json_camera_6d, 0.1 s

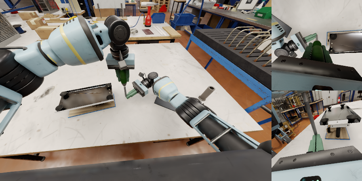R -50 36 563, -81 55 -22, -57 -62 54, 1. L -60 -58 450, 0 65 76, -100 -1 2, 31. Base. Camera 540, 0 -65 -76
{"right": {"position": [-0.050, 0.036, 0.563], "rotation": [-0.161, -0.560, -0.813, -0.565, -0.623, 0.541], "gripper": 0.001}, "left": {"position": [-0.060, -0.058, 0.450], "rotation": [-0.018, 0.756, -0.654, -1.000, -0.011, 0.015], "gripper": 0.031}, "base": [0.000, 0.000, 0.000]}

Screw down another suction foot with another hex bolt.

{"right": {"position": [-0.050, 0.036, 0.562], "rotation": [-0.159, -0.561, -0.813, -0.566, -0.623, 0.540], "gripper": 0.000}, "left": {"position": [-0.059, -0.058, 0.450], "rotation": [-0.284, 0.725, -0.627, -0.959, -0.212, 0.189], "gripper": 0.001}, "base": [0.000, 0.000, 0.000]}
